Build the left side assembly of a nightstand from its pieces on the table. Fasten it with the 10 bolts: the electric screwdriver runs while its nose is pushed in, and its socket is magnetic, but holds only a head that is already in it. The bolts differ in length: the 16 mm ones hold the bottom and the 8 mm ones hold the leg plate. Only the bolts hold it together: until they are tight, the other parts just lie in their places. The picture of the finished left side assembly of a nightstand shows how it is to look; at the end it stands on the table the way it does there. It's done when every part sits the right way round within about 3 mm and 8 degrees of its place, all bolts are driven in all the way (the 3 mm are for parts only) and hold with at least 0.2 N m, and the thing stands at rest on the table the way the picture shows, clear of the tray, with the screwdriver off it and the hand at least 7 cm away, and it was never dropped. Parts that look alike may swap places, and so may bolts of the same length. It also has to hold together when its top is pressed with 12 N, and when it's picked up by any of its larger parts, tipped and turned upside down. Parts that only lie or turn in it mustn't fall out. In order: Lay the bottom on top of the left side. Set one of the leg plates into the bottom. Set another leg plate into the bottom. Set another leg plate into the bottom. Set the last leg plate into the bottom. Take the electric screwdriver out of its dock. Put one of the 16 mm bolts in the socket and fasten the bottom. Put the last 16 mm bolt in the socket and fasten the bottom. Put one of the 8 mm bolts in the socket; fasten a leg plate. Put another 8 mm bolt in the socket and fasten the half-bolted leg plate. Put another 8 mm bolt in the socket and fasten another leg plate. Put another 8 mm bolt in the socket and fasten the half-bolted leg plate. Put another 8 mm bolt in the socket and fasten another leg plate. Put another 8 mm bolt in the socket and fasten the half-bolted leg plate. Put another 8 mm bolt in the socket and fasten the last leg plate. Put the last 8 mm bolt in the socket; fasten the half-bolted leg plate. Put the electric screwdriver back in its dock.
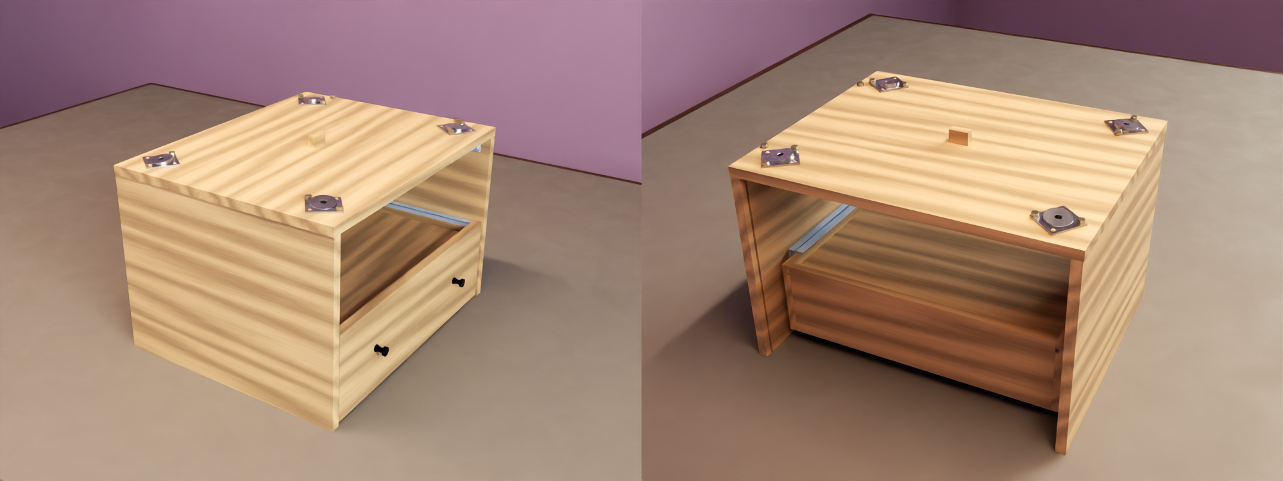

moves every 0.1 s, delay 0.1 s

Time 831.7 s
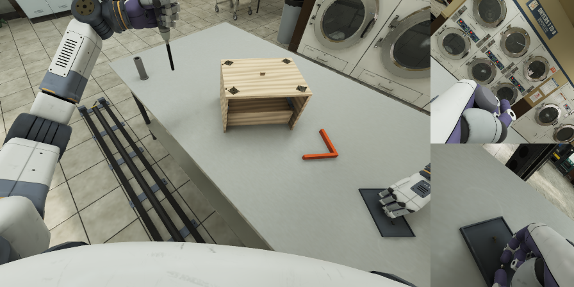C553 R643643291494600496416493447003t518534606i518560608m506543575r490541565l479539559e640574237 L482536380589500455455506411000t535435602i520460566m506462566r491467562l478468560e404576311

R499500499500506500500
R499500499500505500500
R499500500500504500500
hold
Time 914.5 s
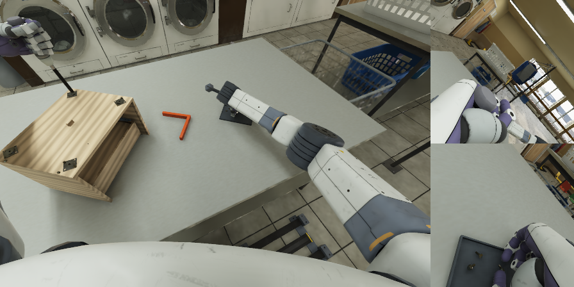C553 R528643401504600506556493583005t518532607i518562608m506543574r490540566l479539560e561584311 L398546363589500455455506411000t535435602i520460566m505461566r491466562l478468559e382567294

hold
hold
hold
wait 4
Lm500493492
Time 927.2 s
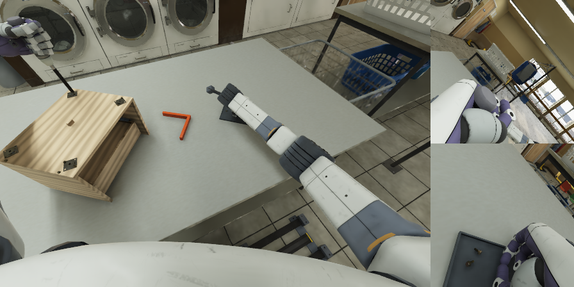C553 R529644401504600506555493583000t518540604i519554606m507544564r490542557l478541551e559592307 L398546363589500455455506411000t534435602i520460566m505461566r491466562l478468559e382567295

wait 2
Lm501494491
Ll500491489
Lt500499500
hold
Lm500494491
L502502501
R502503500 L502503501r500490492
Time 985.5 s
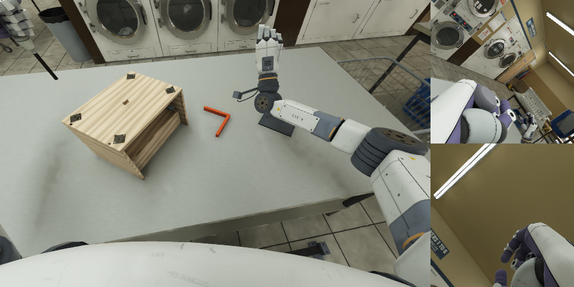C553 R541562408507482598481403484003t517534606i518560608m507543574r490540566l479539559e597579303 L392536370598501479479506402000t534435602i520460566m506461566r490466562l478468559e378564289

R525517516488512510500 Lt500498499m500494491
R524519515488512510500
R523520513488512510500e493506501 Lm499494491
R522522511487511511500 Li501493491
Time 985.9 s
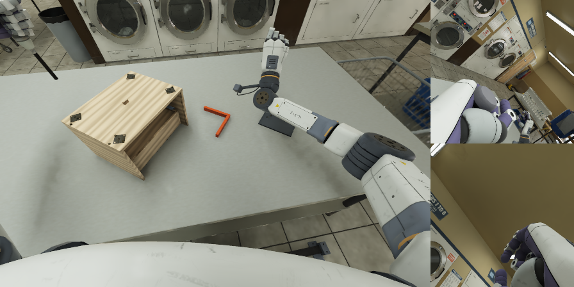C553 R552570415525502597495400503003t517534606i518560608m507543574r490540566l479539559e594584303 L392536370598501479479506402000t535435602i521460566m506461566r491466562l478468559e378564289

R523523509487511511500
R522524506487511511500 Li500493491
R521525504487511511500 Lr498491492
R518526503487511510500
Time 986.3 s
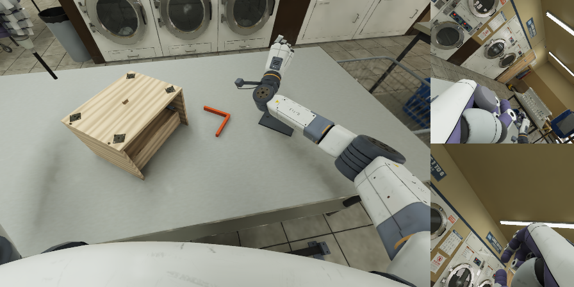C553 R562581418538524589512403521003t517534606i518560608m507543574r490540566l479539559e591586303 L392535370598501479479506402000t535435602i521460566m505461566r491466562l478468559e378564289

R516527501487511511500
R515528498487510511500e491504501 Ll500492490
R515528497487510511500
R513527496487510511500
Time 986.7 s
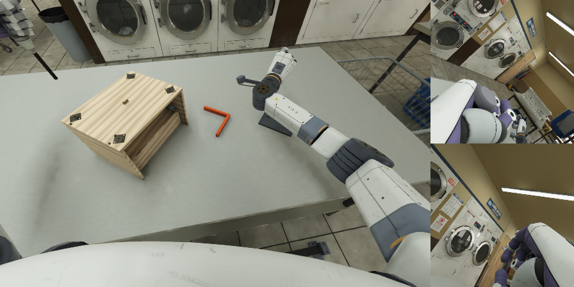C553 R569593417545546576531412536003t517534606i518560608m507543574r490540566l479539559e587589303 L392536370598501479479506402000t535435602i520460566m505461566r490466562l478468559e378564289

R510528495486510512500
R509529493486510512500
R506529491487509512500
R504529489487509512500
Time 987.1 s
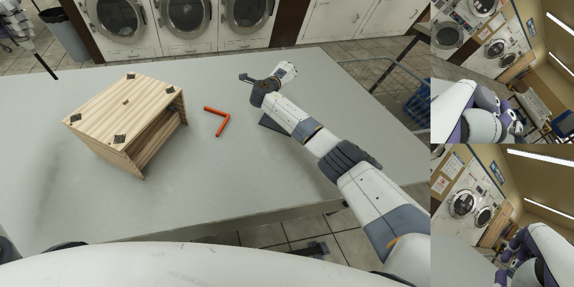C553 R573606415544568559551427546003t517534606i518560608m507543574r490540566l479539559e583591303 L392536370598501479479506402000t535435602i520460566m505461566r490466562l478468559e378564289

R502528488487509512500e492502502
R500528487487509512500 Lr500491492
R499526486487508512500
R495525485487508513500 Lt499497498m500493491
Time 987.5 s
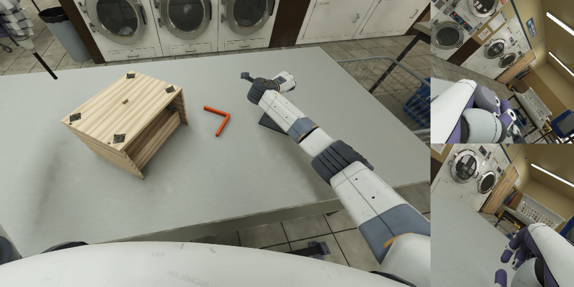C553 R574618409537584540568446550003t517534606i518560608m507543574r490540566l479539559e579592303 L392535370598501479479506402000t535435602i520460566m505461566r491466562l478468559e378564289

R493525483487508513500
R490525482487508514500
R490523482488507513500
R490521484489507512500
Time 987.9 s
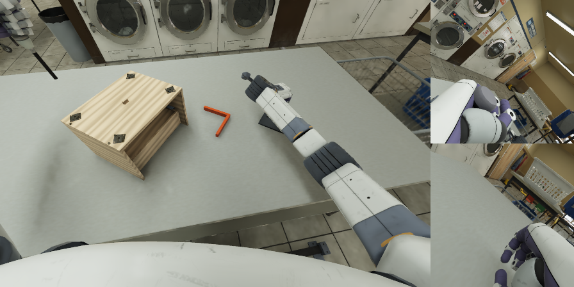C553 R570629401523595520582470549003t517534606i518560608m507543574r490540566l479539559e575594303 L392535370598501479479506402000t535434602i520460566m505461566r491466562l478468559e378564289

R492520487490506510500
R494519491493504507500
R496518494496502504500 Lt499498499
R499515497 Lm501493491r499490493
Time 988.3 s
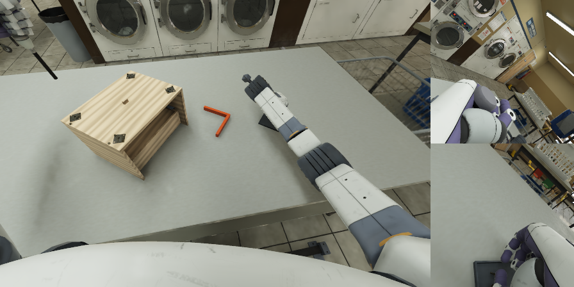C553 R566638396512599507588487546003t517534606i518560608m507543574r490540566l479539559e571595304 L392535370598501479479506402000t534434602i520460566m505461566r491466562l478468559e378564289

R500511499
R500508500 Ll501492490
R499506500
Lr498491492
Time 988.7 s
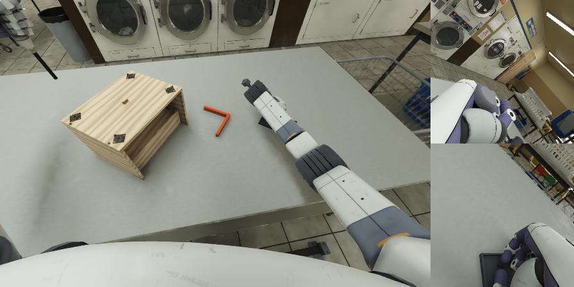C553 R566642395511599506588488546003t517534606i518560608m507543574r490540566l479539559e569596303 L392535370598501479479506402000t534435602i520460566m506461566r491466562l478468559e378564289

Lm500493491
Li501493492
Lm499493491
hold
hold
hold
Li501493491l500493490
Lr499491492
hold
hold
hold
Lr500490492
hold
Lt500499498
hold
Lm500493491
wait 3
Lt499499500
Lr498491493
hold
Ll501492490
Lt500498500
hold
hold
Lm501493491
hold
Ll500492490
Lt499498498r500490492
hold
Lm500493491
hold
hold
Li500493491m499493491
hold
hold
R501501500 Lr498491492
R501503501
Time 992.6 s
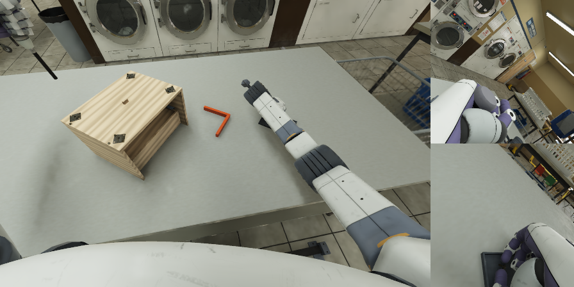C553 R566643395511599506588488546003t517534606i518560608m507543574r490540566l479539559e569596303 L392535370598501479479506402000t534435602i520460566m505461566r491466562l478468559e378564289

R501504501
R501504500i500498499
Rt501503499i501496498m500500498r500500498l500501499
Ri501496498m500500497r500500497l500500497 Li501494490
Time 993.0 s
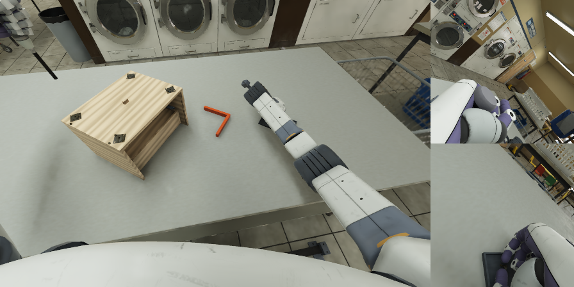C553 R566644396511599506588488546001t517535605i518559608m507543574r490540566l479539559e569596303 L392535370598501479479506402000t534435602i520460566m505461566r490466562l478468559e378564289

R502503499t501503499i501497498m500500497
R502502497t501501500i500498499m500500497r500500497l500500497
R502502496t500501501m500500497r500500497
R502502496i500499500m500500497l501501498 Lr500490492
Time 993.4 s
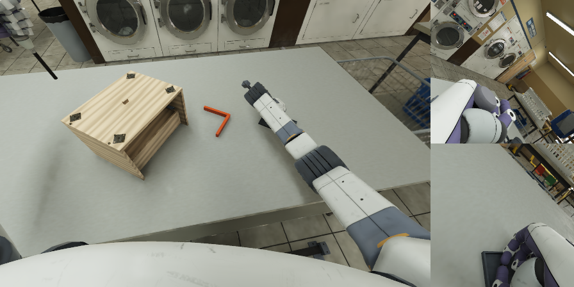C553 R566644395511599506588488546000t518538604i519555606m507543570r491540562l479539556e569597303 L392535370598501479479506402000t534435602i520460565m505461566r490466562l478468559e378564289

R502502496499500501500t500501500i500499500m500500497r500500497l501501498 Lm501493492
R503502496499500502500t500501500i500498500m500500497l500501498
R503502496499500503500m500500497r499501498l500501498
R503502496498500502500t500501501 Li501493491l500492491
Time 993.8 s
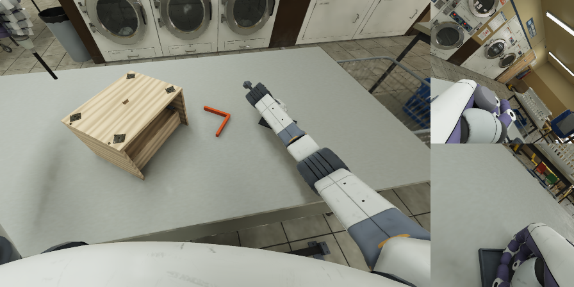C553 R567644394509599505588490546000t518540604i519554606m507544566r491540559l479540553e571598302 L392535370598501479479506402000t534435602i520460565m506461566r491466562l478468559e378564289

R503503496498500502500m500501498r500501499l500501499
Ri500498500r500501499
R502503498 Lm500494491
Rr500501499 Lr498491493
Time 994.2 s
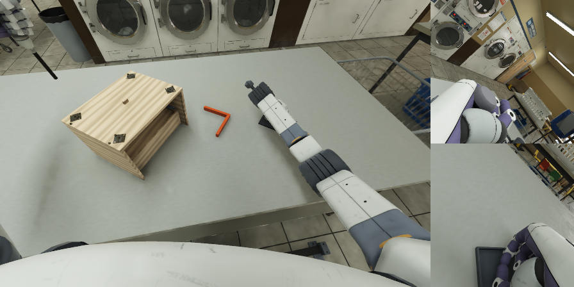C553 R568644393507600504588492546000t518540604i519554606m507544564r490541557l479541552e572598301 L392535370598501479479506402000t534435602i520460566m506461566r491466562l478468559e378564289

R501504498t499502500 Lm499494491
hold
hold
hold
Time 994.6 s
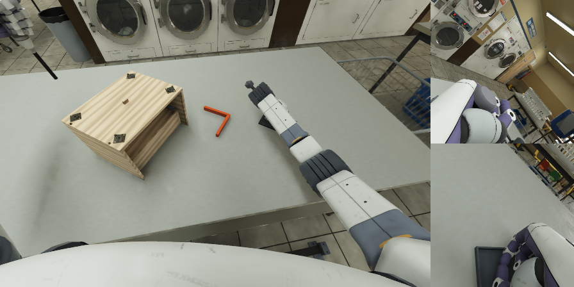C553 R568644393507600504588492546000t518540605i519554606m507544564r490542557l479541552e572598301 L392535370598501479479506402000t534435602i520460566m505461566r490466562l478468559e378564289

Lt500498498
hold
Re476514492
Lr500491492
Rt500502499i500497499
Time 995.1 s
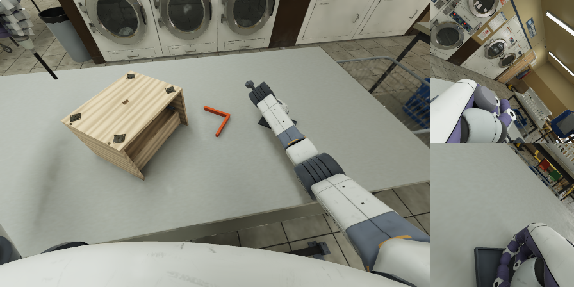C553 R568644393506600504589493546000t518541605i519554606m507544564r490542557l479541552e569601300 L392536370598501479479506402000t535434601i520460566m505461566r490466562l478468559e378564289

Ll500492490
Lt499499499
hold
Lt499499500m500493491
